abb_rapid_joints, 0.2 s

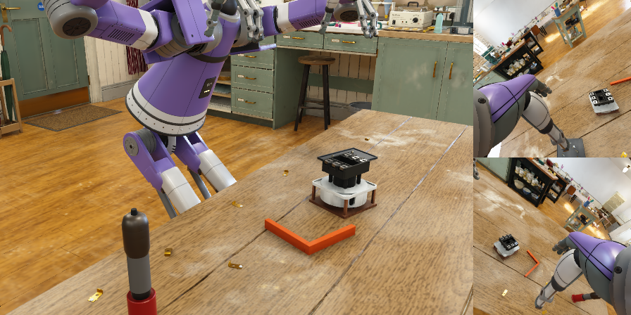R joints 55 102 18 116 102 -88 29, 395 -364 1153, 0 0 -100, 100 0 0, 96, tips 15 -12 123, 21 106 124, 4 106 125, -13 107 122. L joints 133 14 -61 103 68 -115 77, 484 -25 1132, 0 0 -100, -100 0 0, 96, tips 15 12 123, 21 -106 124, 4 -106 125, -13 -107 122. Torso joints 349. Base. Camera 944 -1133 1254, -54 77 -36, 82 57 0
T_ROB_R: MoveAbsJ [54.8,102.2,18.0,116.2,102.2,-88.0,29.4], vmax, fine, tool0;
T_ROB_R: g_MoveTo 96.0;
T_ROB_R: Set_thumb [14.9,-12.0,123.1];
T_ROB_R: Set_index [21.1,105.6,124.2];
T_ROB_R: Set_middle [3.9,106.2,125.3];
T_ROB_R: Set_ring [-12.6,106.7,121.6];
T_ROB_L: MoveAbsJ [133.3,14.0,-61.3,102.7,68.3,-115.1,77.4], vmax, fine, tool0;
T_ROB_L: g_MoveTo 96.0;
T_ROB_L: Set_thumb [15.0,12.0,123.1];
T_ROB_L: Set_index [21.1,-105.7,124.2];
T_ROB_L: Set_middle [4.0,-106.2,125.3];
T_ROB_L: Set_ring [-12.5,-106.9,121.5];
Set_torso [349.1];
Set_base [0.0,0.0,0.0];

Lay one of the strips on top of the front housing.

T_ROB_R: MoveAbsJ [54.9,102.1,17.9,116.1,102.1,-88.0,29.3], vmax, fine, tool0;
T_ROB_L: MoveAbsJ [133.4,13.9,-61.4,102.5,68.3,-115.1,77.4], vmax, fine, tool0;
Set_base [9.7,-31.0,0.0];
